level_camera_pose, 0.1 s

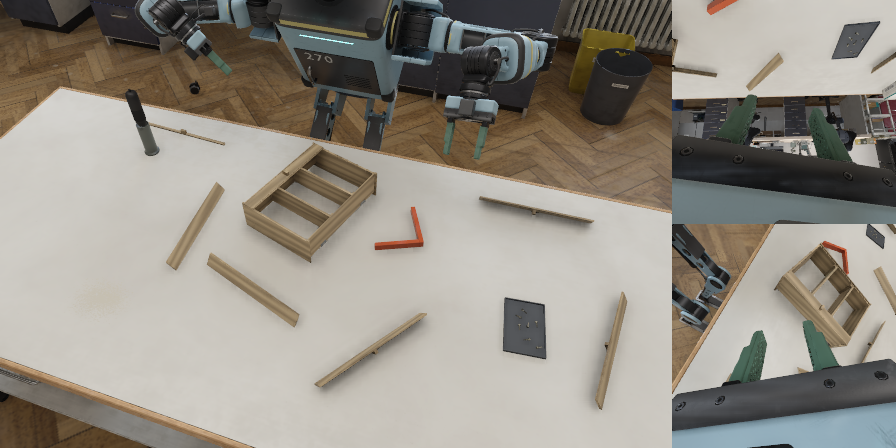R -321 805 1282, 67 71 -23, 23 -50 -83, 44. L 278 807 925, -20 72 -67, 87 -19 -46, 62. Base. Camera 1107, -1 75 66, 100 2 0
R420701571567571477523450417044 L570702481480572433587481454062 B500500500

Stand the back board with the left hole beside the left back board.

L573701480480570431589484457062
